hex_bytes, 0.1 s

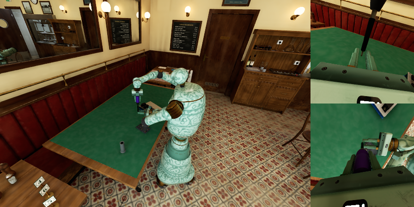R -157 695 1199, 1 100 0, 99 -1 14, 37. L -144 845 1195, -99 9 12, 12 -1 99, 20. Base. Camera 996, 2 52 86, 100 -4 0

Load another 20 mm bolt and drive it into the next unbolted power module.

8078017FF800800800C087E97FF7B38007EB7FFD0E800800800
